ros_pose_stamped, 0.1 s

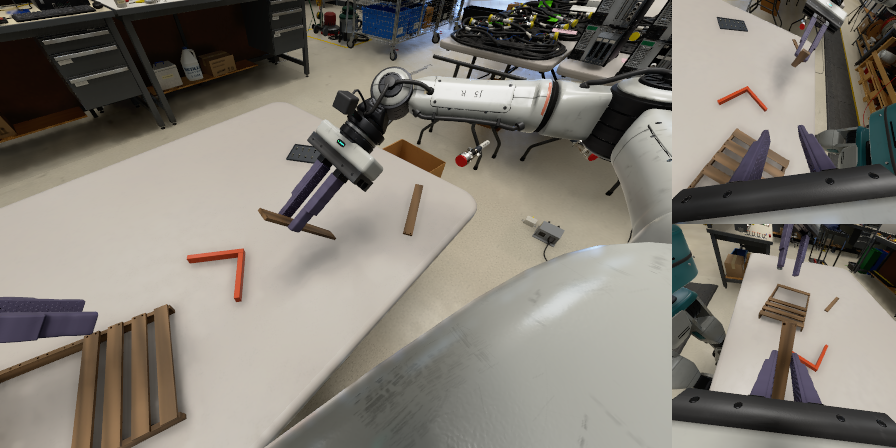R 454 -150 206, -1 76 -65, 100 6 6, 24. L 416 150 239, -1 -67 -75, -80 -44 40, 52. Base. Head -32 48. Camera 137 -42 554, 57 -36 -74, -53 -85 0
right_pose: {position: {x: 0.4539, y: -0.1498, z: 0.2059}, orientation: {x: -0.612, y: -0.672, z: -0.306, w: 0.283}}
right_gripper: {position: 0.0237}
left_pose: {position: {x: 0.4162, y: 0.1501, z: 0.2393}, orientation: {x: 0.835, y: -0.418, z: 0.157, w: 0.321}}
left_gripper: {position: 0.0517}
base: {forward: 0.0000, left: 0.0000, turn_left: 0.000}
head: {pan: -0.560, tilt: 0.838}

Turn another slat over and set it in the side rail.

right_pose: {position: {x: 0.4541, y: -0.1121, z: 0.2237}, orientation: {x: -0.601, y: -0.606, z: -0.368, w: 0.369}}
right_gripper: {position: 0.0015}
left_pose: {position: {x: 0.4238, y: 0.1245, z: 0.2345}, orientation: {x: 0.778, y: -0.443, z: 0.220, w: 0.387}}
